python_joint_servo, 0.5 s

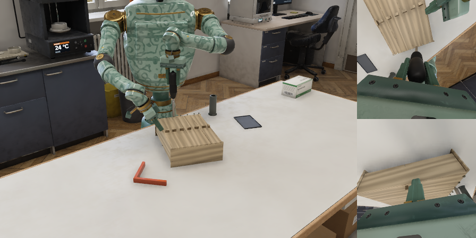R joints 66 17 -71 52 114 -80 -49, 568 -75 100, -4 51 -86, -100 -9 -1, 0. L joints 80 11 -73 95 124 -132 101, 438 6 270, 0 0 -100, -45 -89 0, 35. Torso joints 368. Base. Camera 2092 -255 834, -90 16 -41, 17 99 0
right.servo_j([1.148, 0.301, -1.237, 0.904, 1.985, -1.395, -0.852])
right.gripper.move(0.000)
left.servo_j([1.398, 0.199, -1.275, 1.650, 2.163, -2.306, 1.760])
left.gripper.move(0.035)
torso.move(0.368)
base.move(0.000, 0.000, 0.000)

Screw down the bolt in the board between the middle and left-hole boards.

right.servo_j([1.145, 0.293, -1.239, 0.890, 1.981, -1.393, -0.859])
left.servo_j([1.379, 0.198, -1.276, 1.646, 2.137, -2.298, 1.747])
left.gripper.move(0.000)
